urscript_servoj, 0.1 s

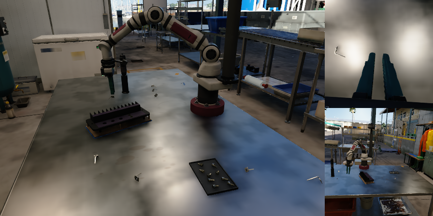R joints 22 50 74 -25 66 -25, 452 -211 86, -4 -9 -100, 21 97 -9, 14. Camera 518 965 480, -25 -88 -40, -96 29 -2
servoj([0.3914, 0.8738, 1.2883, -0.4299, 1.1533, -0.4284])
rq_move(210)

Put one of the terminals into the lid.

servoj([0.4623, 0.9650, 1.1411, -0.4931, 1.2198, -0.3670])
